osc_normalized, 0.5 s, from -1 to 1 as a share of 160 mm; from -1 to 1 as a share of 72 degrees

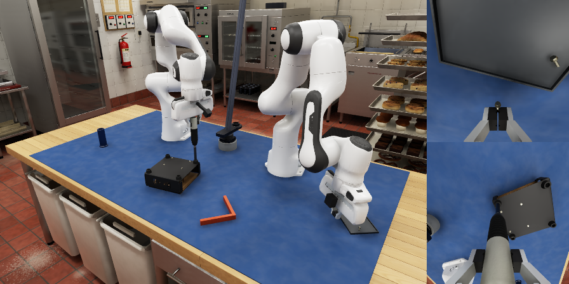R 338 62 263, 0 -1 -100, 98 -17 0, 30. L 309 680 41, 2 -13 -99, 59 80 -9, 2. Camera 1257 891 717, -72 -57 -40, -61 79 -3

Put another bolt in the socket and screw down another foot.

[0.000, -0.004, 0.028, 0.000, 0.000, 0.000, 1.00, 0.209, -0.541, 0.121, -0.203, 0.064, 0.354, 1.00]
